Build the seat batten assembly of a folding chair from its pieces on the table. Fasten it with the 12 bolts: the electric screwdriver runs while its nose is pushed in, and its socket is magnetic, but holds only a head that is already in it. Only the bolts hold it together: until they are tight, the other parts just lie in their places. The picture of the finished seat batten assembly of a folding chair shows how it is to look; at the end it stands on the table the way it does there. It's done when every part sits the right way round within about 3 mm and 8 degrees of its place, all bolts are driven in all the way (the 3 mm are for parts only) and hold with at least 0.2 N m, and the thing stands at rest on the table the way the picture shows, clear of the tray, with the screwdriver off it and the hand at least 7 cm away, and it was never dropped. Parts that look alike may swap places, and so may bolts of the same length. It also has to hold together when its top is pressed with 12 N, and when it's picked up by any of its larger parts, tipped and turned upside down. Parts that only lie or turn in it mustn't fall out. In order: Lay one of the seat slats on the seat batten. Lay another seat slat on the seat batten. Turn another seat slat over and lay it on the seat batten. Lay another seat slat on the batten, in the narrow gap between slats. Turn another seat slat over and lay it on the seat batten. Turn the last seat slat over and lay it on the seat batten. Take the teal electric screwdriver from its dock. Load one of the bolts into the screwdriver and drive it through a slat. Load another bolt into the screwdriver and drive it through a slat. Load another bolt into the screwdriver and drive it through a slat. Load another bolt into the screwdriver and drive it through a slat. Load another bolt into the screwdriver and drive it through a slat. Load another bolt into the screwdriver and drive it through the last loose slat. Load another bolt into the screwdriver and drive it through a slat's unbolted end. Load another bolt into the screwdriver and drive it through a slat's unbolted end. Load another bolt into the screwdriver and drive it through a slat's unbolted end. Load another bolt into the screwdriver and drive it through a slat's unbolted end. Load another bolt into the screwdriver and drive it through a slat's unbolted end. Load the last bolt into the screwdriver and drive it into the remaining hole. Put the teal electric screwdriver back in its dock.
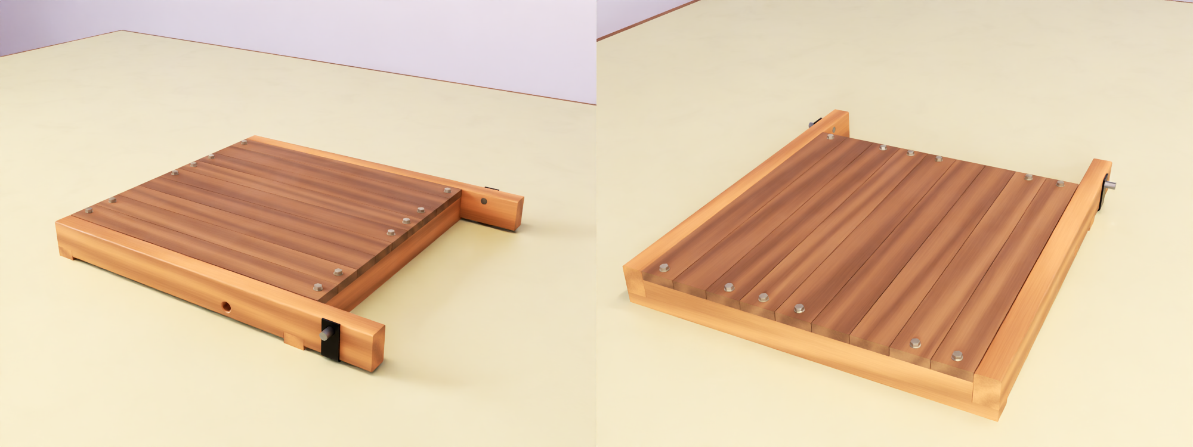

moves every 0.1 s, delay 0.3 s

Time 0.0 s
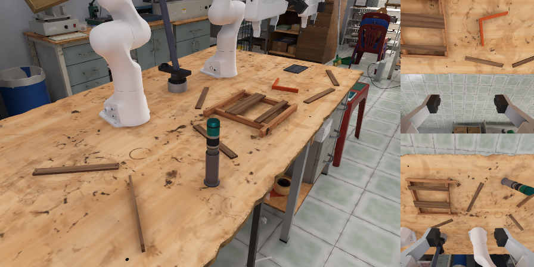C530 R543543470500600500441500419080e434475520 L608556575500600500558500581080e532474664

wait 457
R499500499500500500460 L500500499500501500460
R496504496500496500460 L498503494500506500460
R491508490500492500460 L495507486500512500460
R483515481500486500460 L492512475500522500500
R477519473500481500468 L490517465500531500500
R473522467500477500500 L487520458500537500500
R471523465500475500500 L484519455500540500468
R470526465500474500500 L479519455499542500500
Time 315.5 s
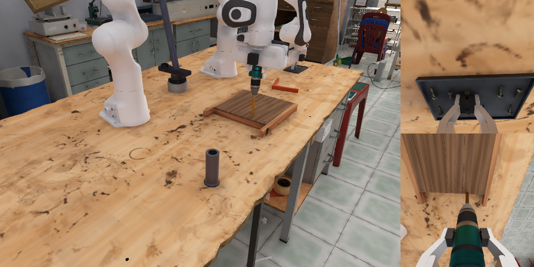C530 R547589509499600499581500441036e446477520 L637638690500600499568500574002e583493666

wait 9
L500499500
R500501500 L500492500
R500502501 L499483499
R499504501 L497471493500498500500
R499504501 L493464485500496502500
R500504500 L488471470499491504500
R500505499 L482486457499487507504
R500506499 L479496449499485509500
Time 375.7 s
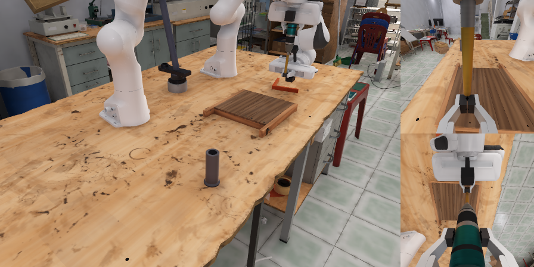C530 R587561556500600500581500441036e472489524 L586603556441509419419499559001e574494637

hold
hold
hold
hold
hold
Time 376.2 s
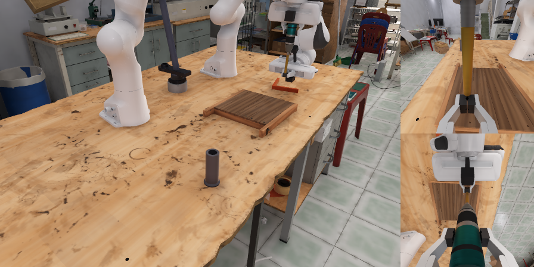C530 R587561556500600500581500441036e472489524 L586603556441509419419499559002e574494637

hold
hold
hold
L500500500500500500515
L500501500500500500508
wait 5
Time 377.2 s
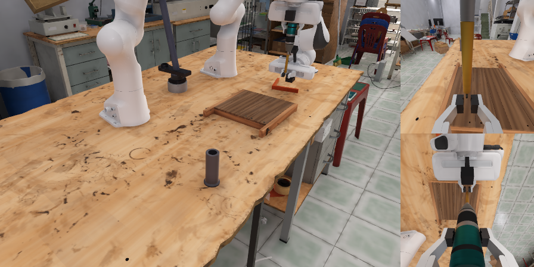C530 R587561556500600500581500441036e472489524 L586604556441509419419499559010e574494637

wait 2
L503501504
L506503510
R498496499 L512506520500501499500
R496491496 L516508529500503497500
R487493490 L520509540500507492500
R476502482 L519508548501512486500
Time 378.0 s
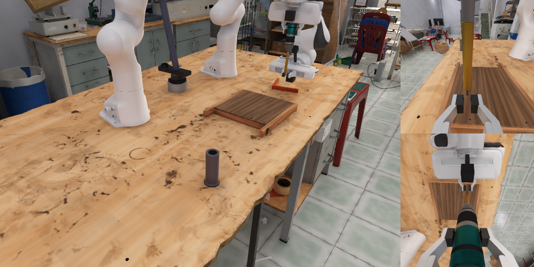C530 R587561556500600500581500441036e472489524 L587604557442509419419499559010e575494637

R467511475 L518507551501516481500
R463514472 L516507551501517480500
R460515470 L515508551502518480500
R459515470 L516508553502518479500
R458514469 L517507552502518479500
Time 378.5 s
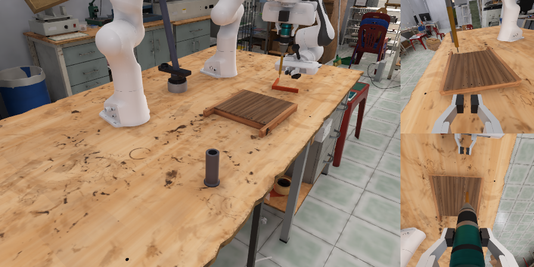C530 R578561549500600500581500442036e463483523 L596608578433522429430513570010e577494643

R458513469 L517506551502518480500
R458512469 L518506549502518480500
R459513469 L520507549502518479500
R461513471 L520509550502518479500
R463513473 L519509550502518479500
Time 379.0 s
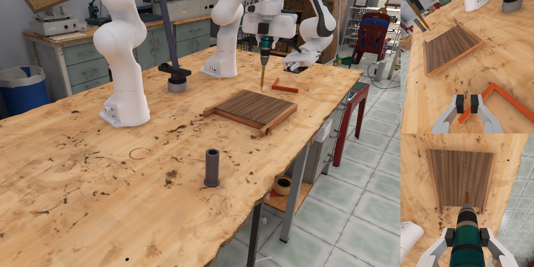C530 R556569533500600500581500442036e444476525 L604612605427549452463531588010e574489649

R472516480 L517508551502517479500
R485521488 L516505550502518479500
R495522496 L516504551502518479500
R499516500 L516504550502518479500
R501508501 L517506551502517479500
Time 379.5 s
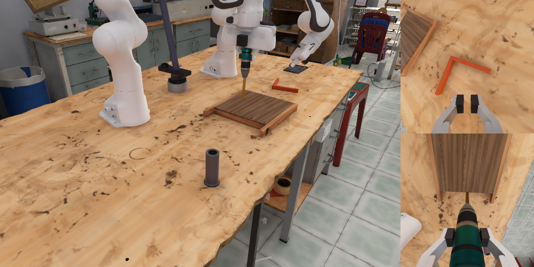C530 R537577519500600500581500441036e430474528 L614617632439575474504535593010e570485654

L517508552502517479500
R500500500 L518508552502517479500
L519507550501517478500
L520507548501517479500
L520507546502516480500
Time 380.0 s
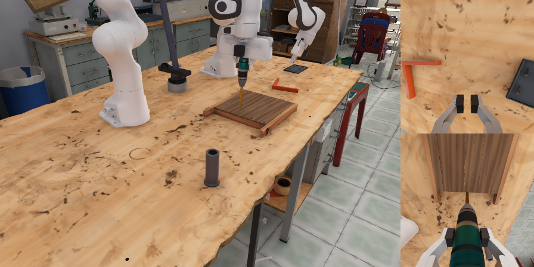C530 R536584518500600500581500441036e433475526 L622620658465593492544524586010e564481661

L516512536502512485500
L510519523501507490500
L505521511501503495500
L501517505
L500510501
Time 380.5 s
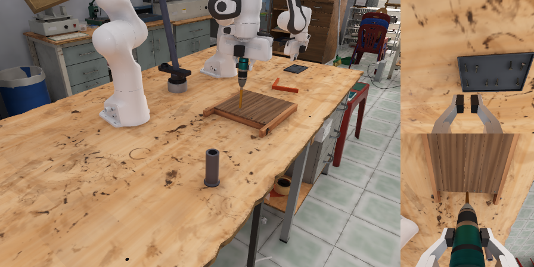C530 R536584518500600500581500441036e433475526 L632624682496600499572504570010e566482666

L499505500
hold
hold
hold
hold
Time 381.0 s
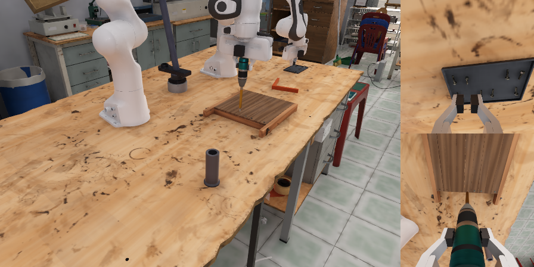C530 R536584518500600500581500442036e433475526 L633631685500600499573500568010e574486667

hold
hold
hold
hold
hold
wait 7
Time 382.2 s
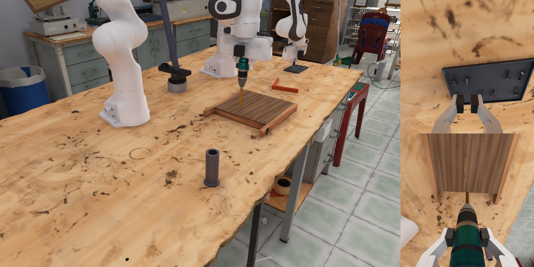C530 R536584518500600500581500441036e433475526 L633631685500600500573500568010e574486667

hold
hold
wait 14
L500502500
R501501500 L500507500
R501503499 L500513500
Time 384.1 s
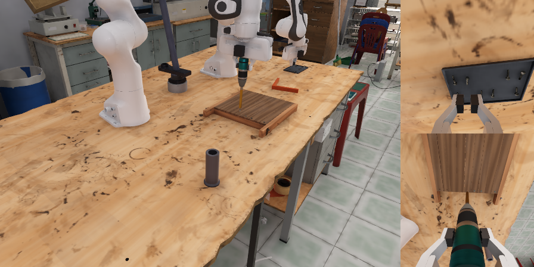C530 R536584518500600500581500441036e433475526 L633631685500600500573500568010e574486667

R501505499 L500515499
R500506500 L499514499
R500506500 L500509499
R500504500 L500506500
R501502500 L501502500
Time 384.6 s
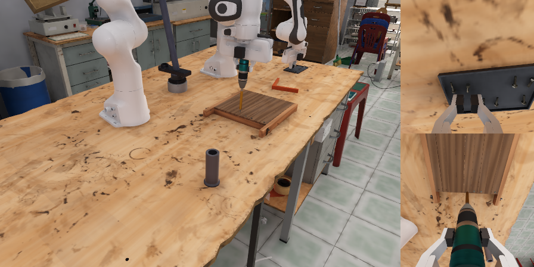C530 R536586518500600500581500441036e434475526 L633636685500600500573500568010e578489667

hold
R499500500
R497500499
R498500498
R500501498
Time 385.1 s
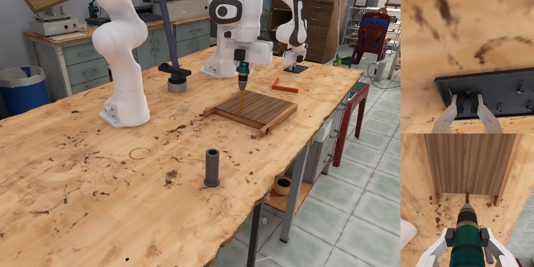C530 R537588518500600500581500442036e436475525 L633638685500600500573500568010e581491668

R502500499
R502500500
R501499503
R500499504
R499499502
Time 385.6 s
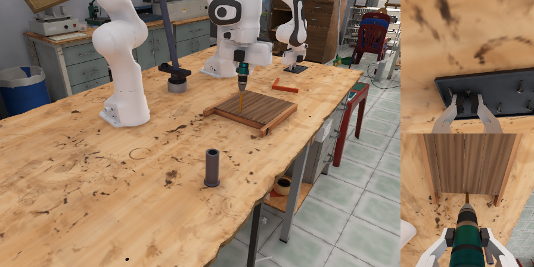C530 R536588517500600500581500441036e436475525 L633638685500600500573500568010e581491668

R499500499
R499501499
hold
hold
R500500500
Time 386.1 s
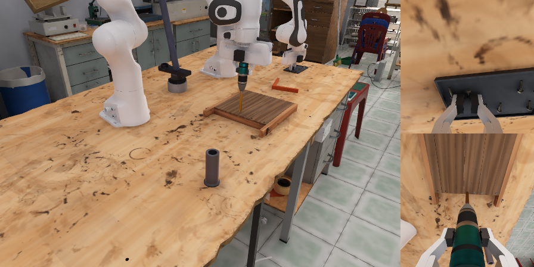C530 R536589518500600499581500442036e436475525 L633638685501600499573500568010e581491668

hold
hold
hold
hold
hold
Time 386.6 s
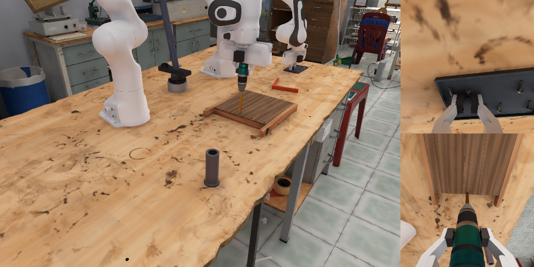C530 R536589518500600499581500442036e436475525 L633638685500600500573500568010e581491668

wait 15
L500500500500500500497
hold
hold
L500500500500500500497
hold
hold
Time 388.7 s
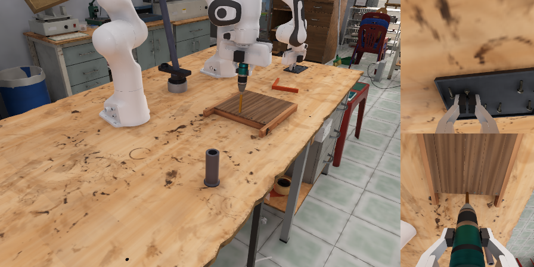C530 R536589518500600499581500441036e436475525 L633638685500600500573500568004e581491668

hold
hold
L500500500500500500504
hold
hold
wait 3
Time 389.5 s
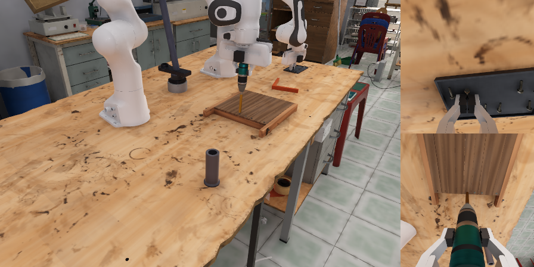C530 R536589518500600499581500441036e436475525 L633638685500600500573500568002e581491668

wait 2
R500500500 L500493500
R500502500 L500483499
R500503500 L500472495500499501500
R500504500 L497466489500497502500
R500504500 L490471475500492504500
R500506500 L481484461500488507500
R500506499 L474495451501487509500
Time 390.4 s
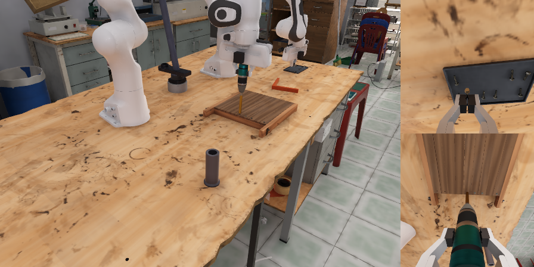C530 R536590518500600499581500441036e437475525 L633630683500600499573501569002e575487666

L473499449500487509500
R499504500 L473499448500486509500
L474499448499486510500
R499505500 L474499449499486509500
L473500450500486509500
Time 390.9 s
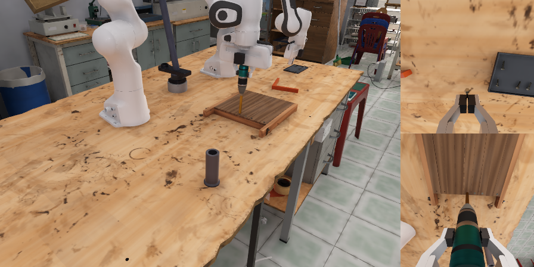C530 R536591518499600500581501442036e438475525 L622624662488599499555508583002e561480662

L474499450500486509500
L476498449499486509500
R499504500 L477496448499486509500
L477496448499486509500
L476496448499486509500
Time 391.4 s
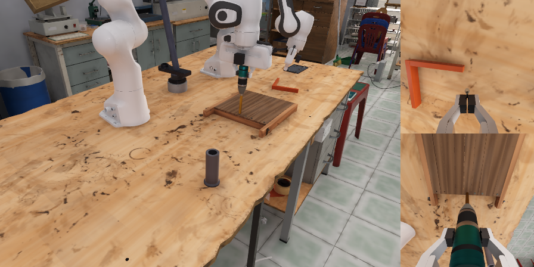C530 R536591518499600500581500442036e438475525 L608623636474596494529513595002e557479657

R499505500 L474497447499486509500
L473497447500486509500
L474497446500486509500
L475498447499485509500
L475500447499485509500
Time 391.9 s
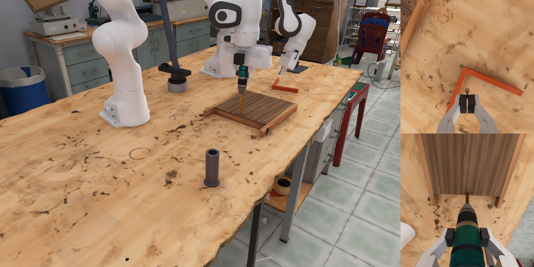C530 R536592518499600500581500442036e438475525 L596621609462591486501516599002e555480650

L475500448499485509500
R499505500 L475499447499486509500
L477497448499486509500e498507481
L478497449499485509500
L478496449499485508500
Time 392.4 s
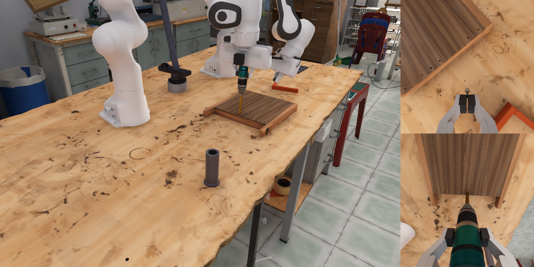C530 R536592518499600500581500442036e438475525 L583621582453585475473513595002e555482642

L477497448499485508500
L476497446499486508500
L476498447499485508500
L478499450499486508500
R500505500 L481502454499487507500
